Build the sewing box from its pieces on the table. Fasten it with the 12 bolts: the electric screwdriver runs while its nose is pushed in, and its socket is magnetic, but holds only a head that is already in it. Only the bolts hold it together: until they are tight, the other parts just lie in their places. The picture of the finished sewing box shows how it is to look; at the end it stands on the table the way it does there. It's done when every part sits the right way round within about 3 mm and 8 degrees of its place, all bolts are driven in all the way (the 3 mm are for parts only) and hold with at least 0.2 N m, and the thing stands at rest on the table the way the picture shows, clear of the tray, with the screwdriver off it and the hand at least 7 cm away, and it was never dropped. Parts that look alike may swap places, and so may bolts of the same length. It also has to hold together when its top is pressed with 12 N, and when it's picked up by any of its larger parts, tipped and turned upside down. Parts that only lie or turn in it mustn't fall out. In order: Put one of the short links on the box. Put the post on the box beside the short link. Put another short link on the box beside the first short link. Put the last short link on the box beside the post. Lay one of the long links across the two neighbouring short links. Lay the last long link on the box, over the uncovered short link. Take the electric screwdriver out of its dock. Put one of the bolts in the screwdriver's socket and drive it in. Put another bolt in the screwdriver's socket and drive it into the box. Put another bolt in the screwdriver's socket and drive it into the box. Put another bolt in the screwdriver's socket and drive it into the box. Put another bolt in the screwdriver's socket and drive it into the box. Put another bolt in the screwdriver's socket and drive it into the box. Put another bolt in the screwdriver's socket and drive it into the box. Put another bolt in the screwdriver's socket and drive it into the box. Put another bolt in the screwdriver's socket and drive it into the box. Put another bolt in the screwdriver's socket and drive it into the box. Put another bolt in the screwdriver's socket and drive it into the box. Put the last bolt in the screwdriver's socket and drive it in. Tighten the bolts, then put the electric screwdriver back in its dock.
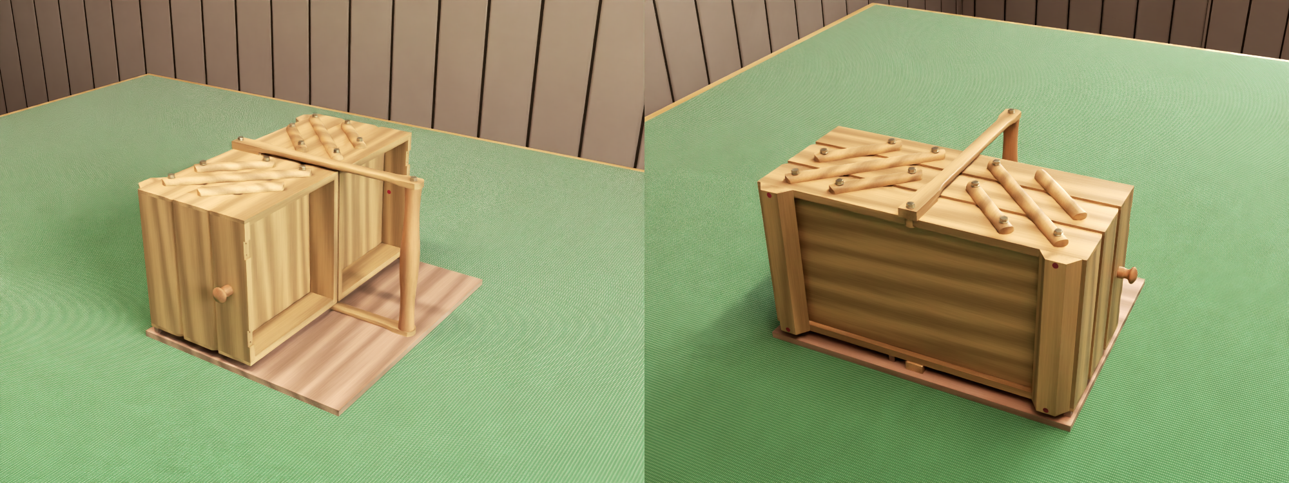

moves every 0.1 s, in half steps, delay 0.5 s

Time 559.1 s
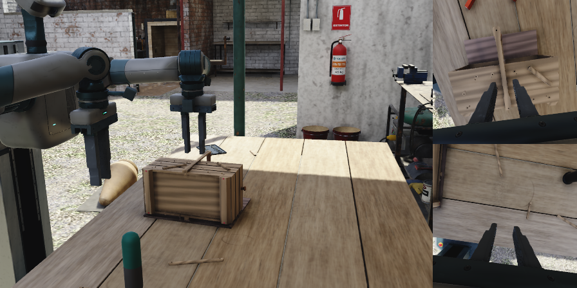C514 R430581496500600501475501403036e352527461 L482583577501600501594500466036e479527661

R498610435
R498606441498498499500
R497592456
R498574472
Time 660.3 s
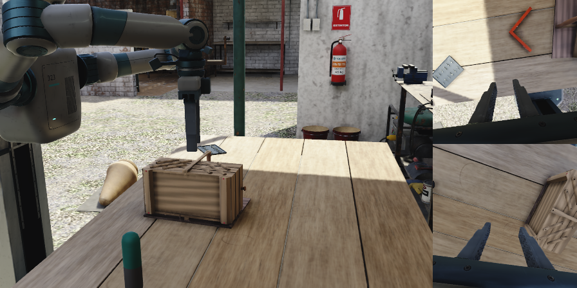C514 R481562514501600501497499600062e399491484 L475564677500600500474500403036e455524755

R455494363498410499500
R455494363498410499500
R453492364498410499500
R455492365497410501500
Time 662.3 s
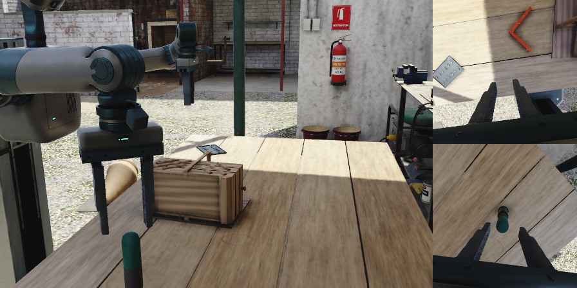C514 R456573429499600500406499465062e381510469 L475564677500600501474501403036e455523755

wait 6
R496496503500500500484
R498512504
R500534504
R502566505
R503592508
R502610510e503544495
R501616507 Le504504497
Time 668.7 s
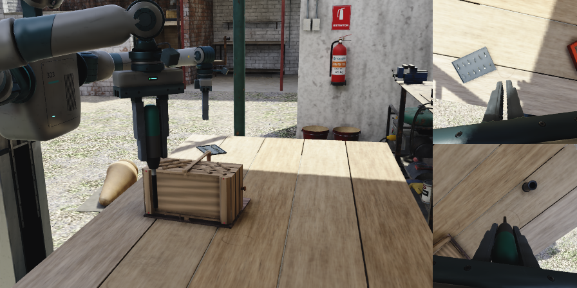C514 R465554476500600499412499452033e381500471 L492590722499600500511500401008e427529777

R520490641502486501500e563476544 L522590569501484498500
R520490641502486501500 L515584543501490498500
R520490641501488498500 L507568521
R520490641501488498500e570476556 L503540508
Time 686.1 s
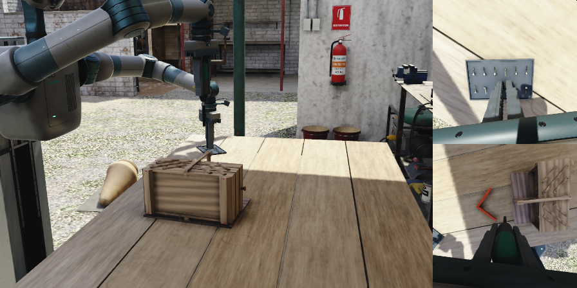C514 R489546623500600500442500418033e440483553 L495628744499600500545501411008e421536780

hold
hold
hold
hold
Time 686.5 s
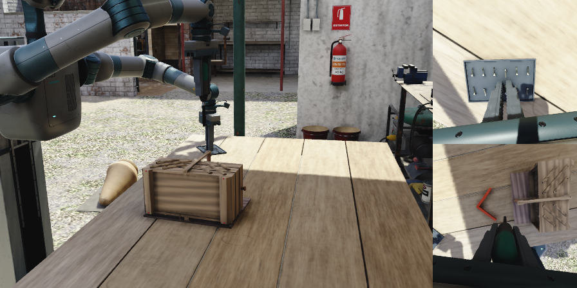C514 R489546623500600500442500418033e440483553 L494630744499600500545501410008e422536779

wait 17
L498500499500500500492
hold
hold
hold
hold
hold
hold
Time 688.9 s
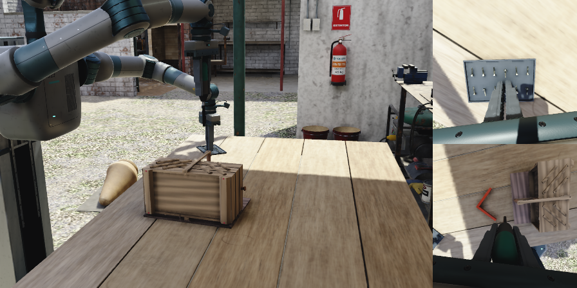C514 R489546623500600500442500418033e440483553 L494630744499600500545501410002e422536779

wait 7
L498486499
L497460496
L497428483496496500500
L497400461488492503500
L495394429477486507500
R496496498 L493406396465480512500
L492428369455474518500
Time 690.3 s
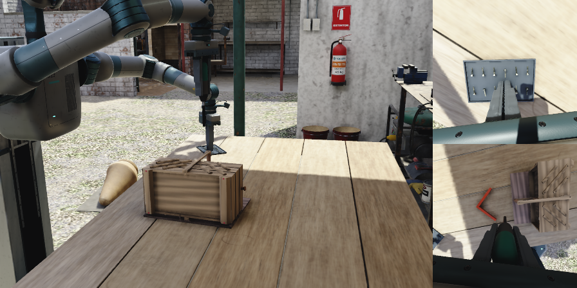C514 R489547623500600500442500418033e440483553 L495629744499600500545501410002e422536780

L491448353449472522500
L491460344446470525500
L492464343445470527500e537514478
L490464342446470529500
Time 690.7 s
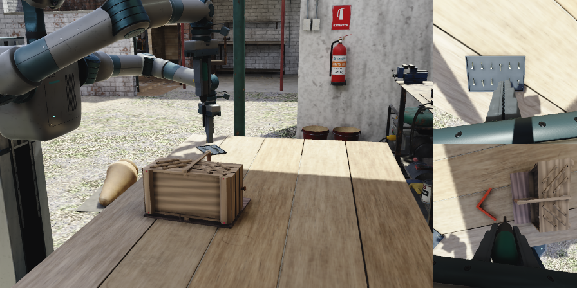C514 R489546623500600500442500418033e440483553 L494614735497599490551493414002e421533780

L492464343448472530500
L492466343449472533500
L492466343448474535500
L493466345449476537500e543538465
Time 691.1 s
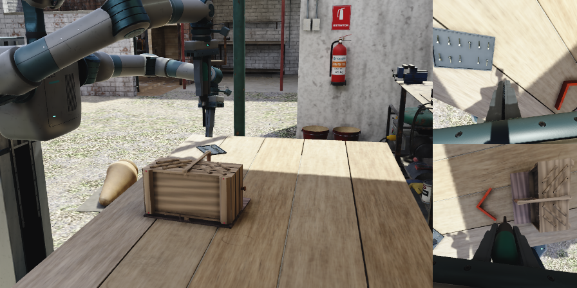C514 R489547623500600500442500418033e440483553 L493607715490593466563480425002e426535777

L493464345448478539500
L492464347449480540500
L494462348450482543500
L493462350452484543500
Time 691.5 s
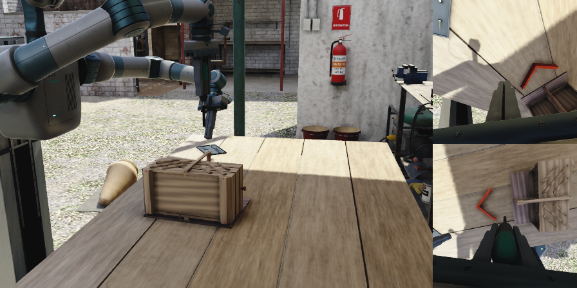C514 R489547623500600500442500418033e440482553 L492601686482575436580473446002e432539773

L492462352452486543500e547572440
L491462353453488542500
L491464358457490539500
L489470372466494533500
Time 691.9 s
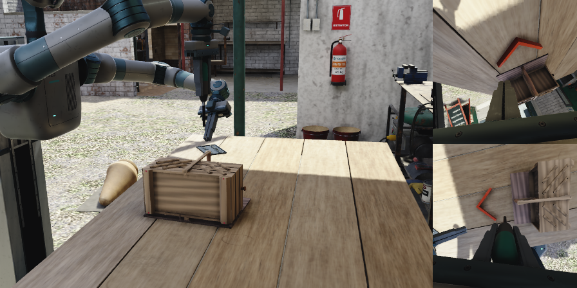C514 R489547623500600500442500418033e440482553 L491596662476549416590479462002e439546767

L487478394478496523500
L486486424488498512500
hold
hold
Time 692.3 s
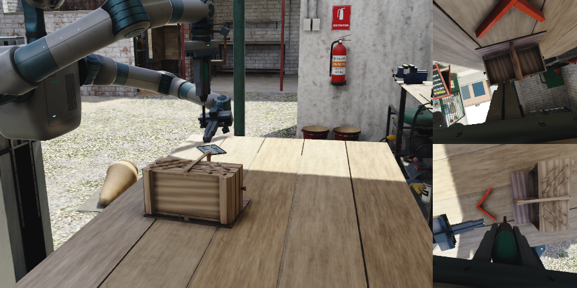C514 R489547623500600500442500418033e440483553 L490590638473520406596493472002e446558757

hold
hold
hold
hold
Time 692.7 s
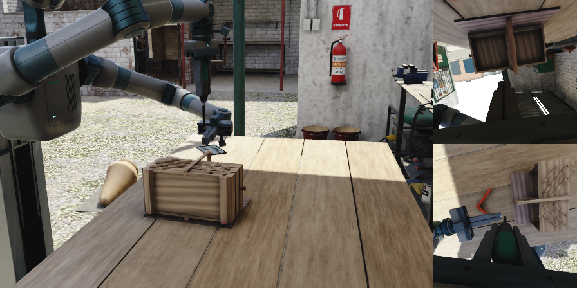C514 R489547623500600500442500418033e440483553 L489587624474508404596500473002e450565750

hold
hold
hold
hold
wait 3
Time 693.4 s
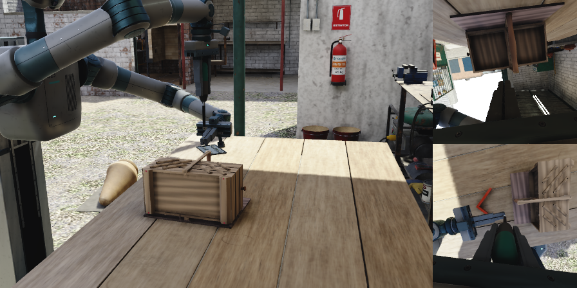C514 R489547623500600500442500418033e440483553 L488587623474507404596500474002e450565750

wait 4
R496490498
R498482499
R497492501
R496522503
R496544503
R497552501
R496536498
R496518498
hold
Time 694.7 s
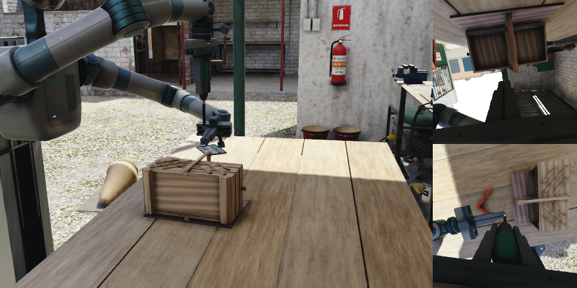C514 R489546624500600500442500418033e440483554 L488587623474507404596500474002e450565750

hold
hold
hold
hold
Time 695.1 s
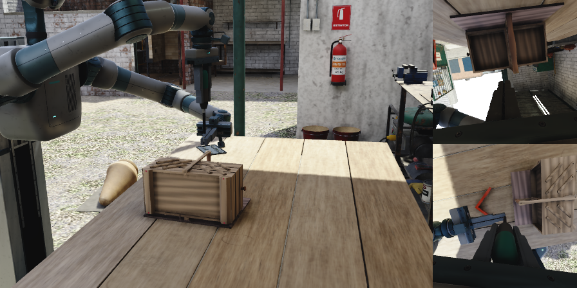C514 R489554624500600500442500418033e442486553 L488587623474507404596500474002e450565750

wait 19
R496500498
R494506499
R492514498
R492516498
R494516499
R496516498
R496516498
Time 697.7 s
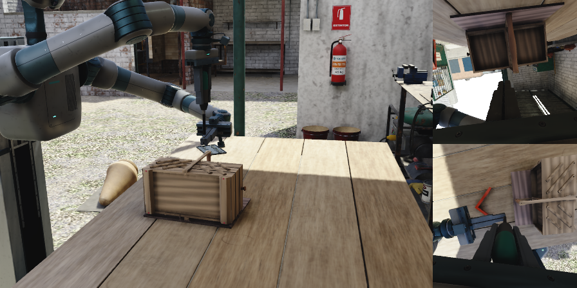C514 R489554624500600500442500418033e442487553 L488587623474507404596500474002e450565750

R496516498
R497514496
R499510497
R498508499
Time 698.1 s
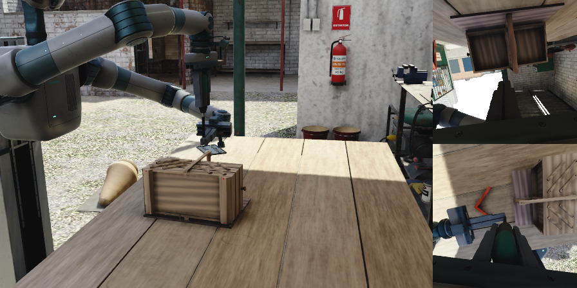C514 R488557624500600500443500418033e442488552 L488588623474508404596500474002e450565750

hold
R497506501500500500500
R496506500e502502505
R494506499
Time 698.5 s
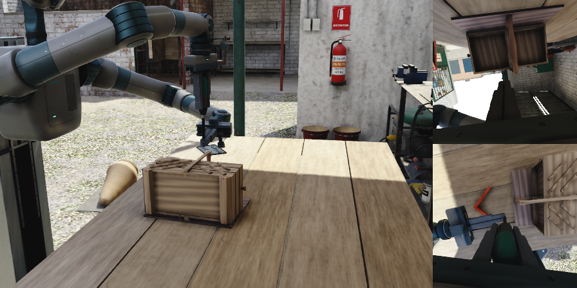C514 R488558624500600500443500418033e442489552 L488588624474508404596500474002e450565750

R495502497
R496498498
R496494498
R496492498
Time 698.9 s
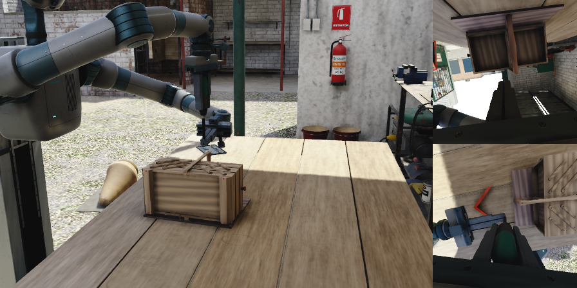C514 R489558624500600500443500418033e442489552 L488588624474508404596500473002e450565750

R496494500
hold
hold
hold
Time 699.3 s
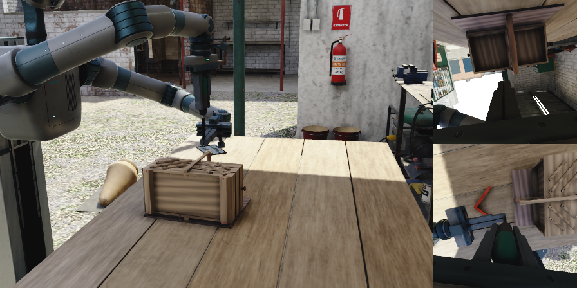C514 R489558624500600500443500418033e442488552 L488588623473508404596500473002e450565750

hold
hold
hold
hold
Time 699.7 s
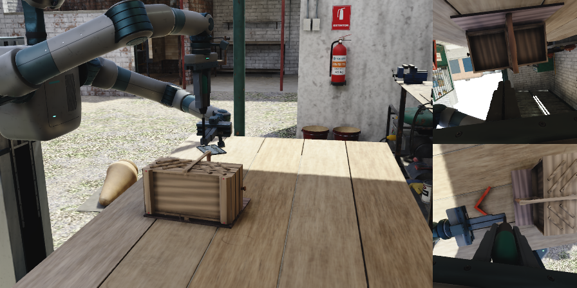C514 R489557624500600500443500418033e442487552 L488588623474507404596500474002e450565750

R496498498
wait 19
L496496498500500500514
L496496498500500500507
hold
L498500499
R496496498
R496494498 L500500504
R496490498 L501498512
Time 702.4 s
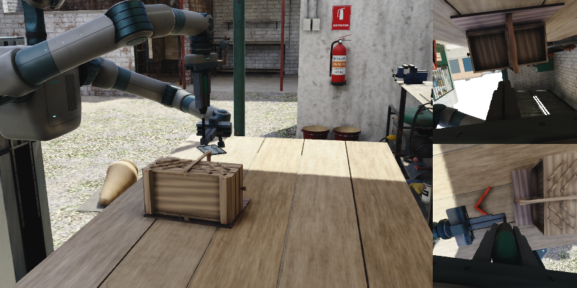C514 R488557624500600500443500418033e442488552 L488587623473507404596500473009e450565750

R498478490 L504498524e498492508
R501468480 L507500537
R507468454 L508504553506500492500
R513478431 L503512566514500485500
R520492409 L499520589524504474500
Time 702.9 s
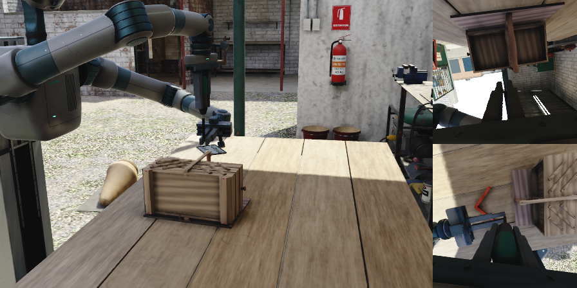C514 R489558624500600500443500418033e442488552 L488587624473507404596500473009e450565750

R519502405 L499528608534506466500
R515512423 L499530626540508459500
R509522449 L500532638543510457500e461426557
R502522472 L498534641543514457500
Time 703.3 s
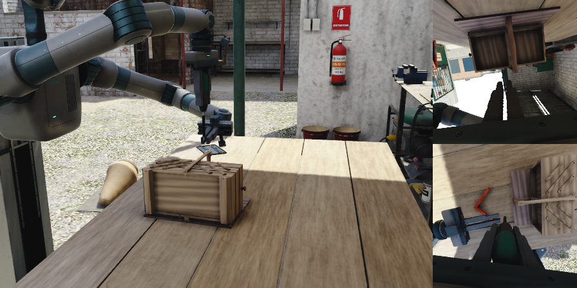C514 R490553619500600500443500418033e441486549 L490588632474510404596498474007e448562754

L501534645545516457500
L499534644544518459500
L499530644546520460500
L499530644545522462500
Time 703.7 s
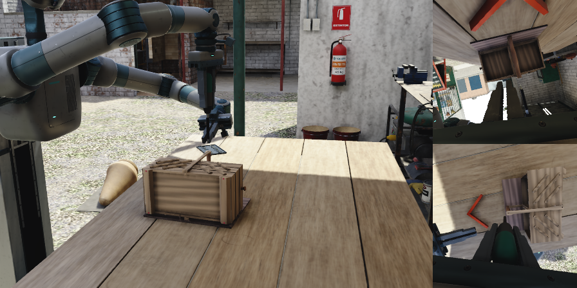C514 R493555607500600500442500418033e439489539 L490593647475531408594486470007e441552764

L501530645547524463500
L502532648546524465500
L502530648547526467500
L503528650548528470500
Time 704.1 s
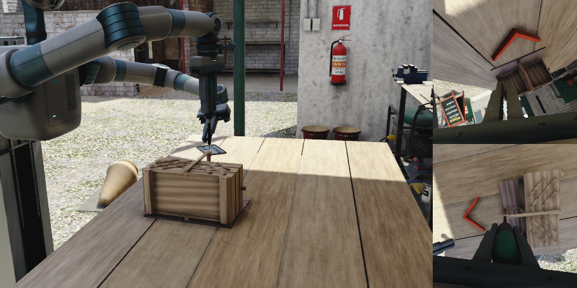C514 R493558605500600500443500418033e440490538 L491599674479560423585472455007e434543771

L503528650550530471500
L503526650549530473500
L501526649550530475500
L501526649549532477500
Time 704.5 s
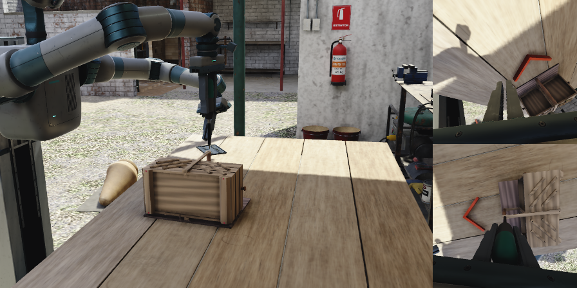C514 R493557605500600500443500418033e440490538 L491604698485581443572470437007e427537776

L500530647550532480500
L502548630545530484500
L499570606537524487500
R498496499 L499580571526516493500
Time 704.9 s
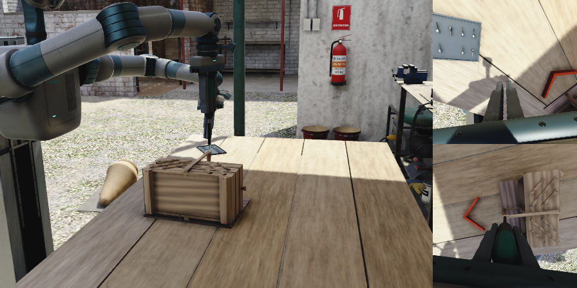C514 R493557605500600500443500418033e440490538 L492609719490593465558477422007e421534780

L499576539
L498552517508504497500
L498528504
L498508499
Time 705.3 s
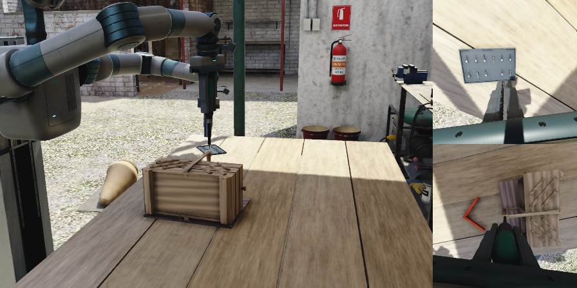C514 R493557605500600500443500418033e440490538 L492615742497600491542493409007e417533782

hold
hold
hold
hold
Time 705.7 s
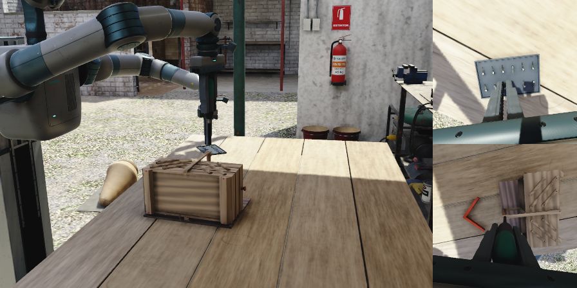C514 R493557605500600500443500418033e440490538 L493627749499600500536501407007e418535781

hold
hold
hold
hold
hold
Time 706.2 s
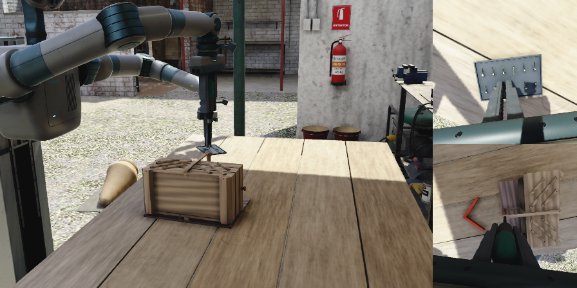C514 R493557605500600500443500418033e440490538 L493627749499600501536501407007e418535781

hold
hold
hold
hold
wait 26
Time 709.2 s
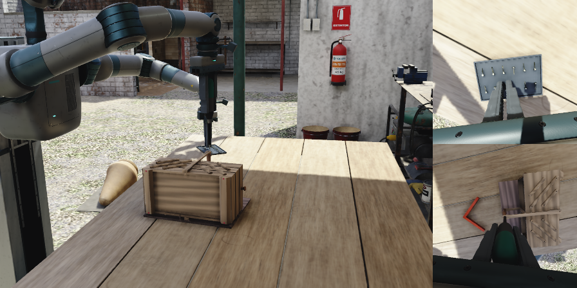C514 R493557605500600500443500418033e440490538 L493627749499600501536501407007e418535781

hold
hold
hold
hold
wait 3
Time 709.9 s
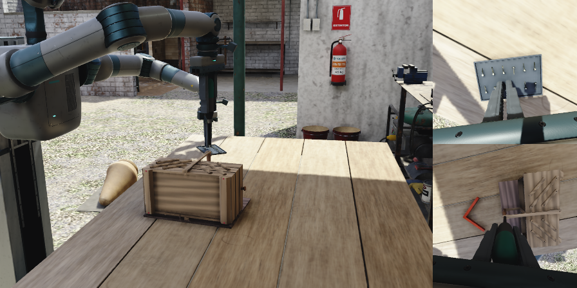C514 R493557605500600500443500418033e440490538 L493627749499600501536501407007e418535781

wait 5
R496498500 L498500499
R493500501 L498506499
R492504503 L497512501
R491506505 L497516501
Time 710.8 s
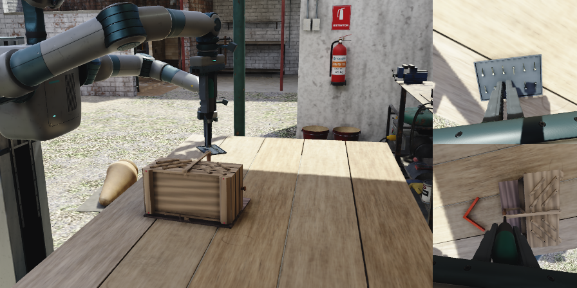C514 R493557605500600500443500418033e440490538 L493627749499600501536501407007e418535781

R492506503 L498514499
L498510499
hold
hold
L498498499
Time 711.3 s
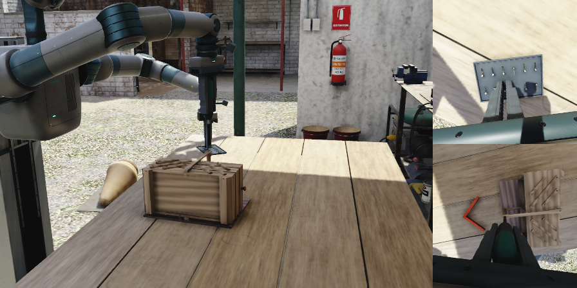C514 R493558605500600500443500418033e440490538 L492629749499600501536501407007e418535781

R497496501
hold
hold
hold
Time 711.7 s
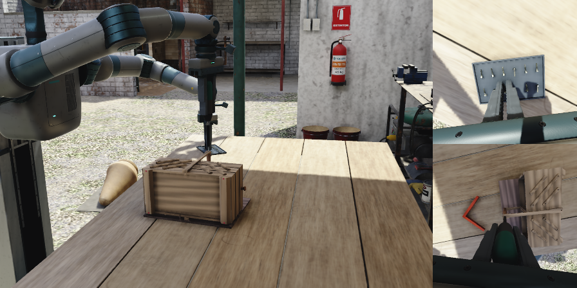C514 R492559605500600500443500418033e440490538 L493630749500600500536501407007e418536781

hold
hold
hold
hold
hold
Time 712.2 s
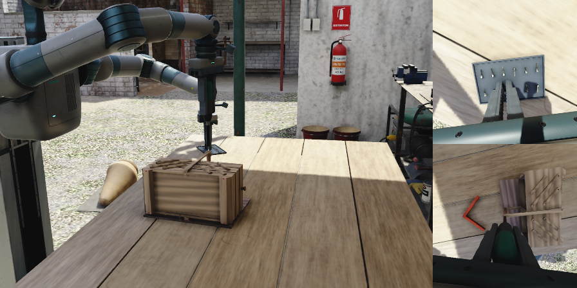C514 R492559606500600500443500418033e440490538 L493630749499600500536501407007e418536781

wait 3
R496500498
R496504498
R496506498
R498506499
R498504499
R496504498
R496504498
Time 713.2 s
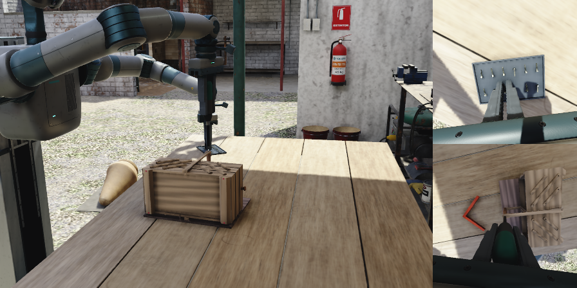C514 R492560606500600500443500418033e440490538 L493630749499600500536501407007e418536781

R496504498
R499504497
R499504497
hold
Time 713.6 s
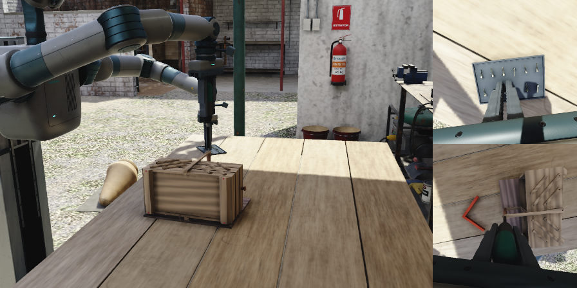C514 R492561606500600500443500418033e440491538 L493630749499600500536501407007e418536781

hold
R498502499
R496500498
hold
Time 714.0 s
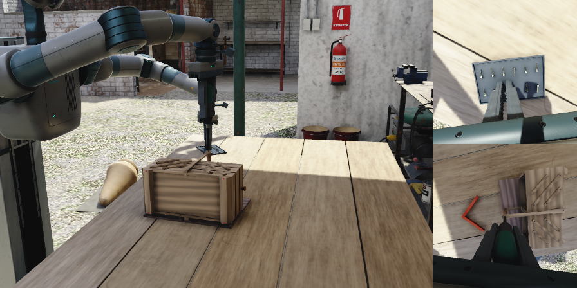C514 R492562606500600500443500418033e440492538 L493630749499600500536501407007e418536781

hold
hold
hold
Re513548495
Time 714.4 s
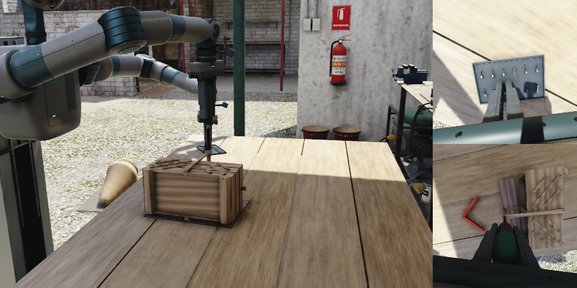C514 R492562606500600500443500418033e440492538 L493630749499600500536501407007e418536781

Le506496496
hold
hold
hold
hold
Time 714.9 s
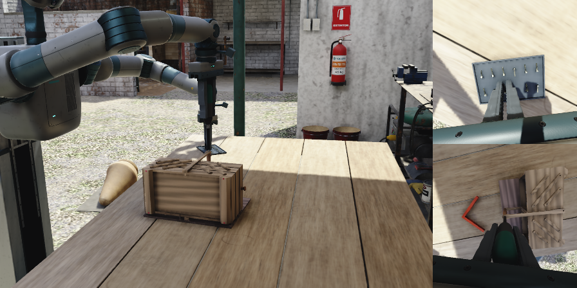C514 R492562606500600500443500418033e441493537 L493630749499600500536501407007e418536781

hold
hold
hold
hold
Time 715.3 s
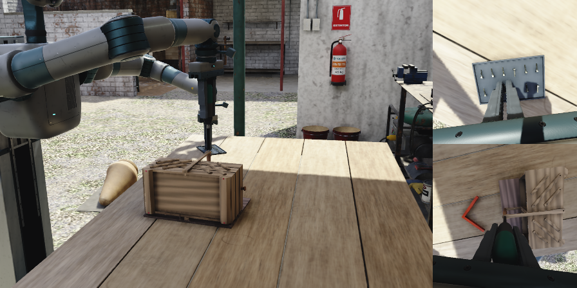C514 R492562606500600500443500418033e442497536 L493630749500600500536501407007e419535781

hold
hold
hold
R496500498
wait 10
Re509530500
hold
hold
hold
hold
hold
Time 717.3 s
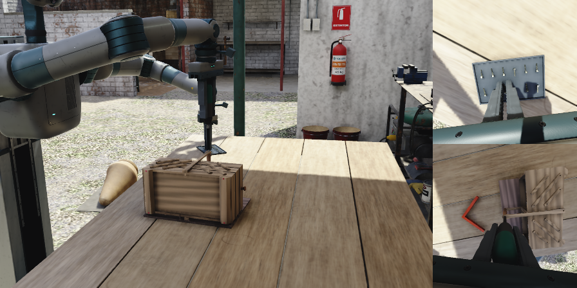C514 R492562606500600500443500418033e442497536 L493630749500600500536501407007e419535781

hold
hold
hold
hold
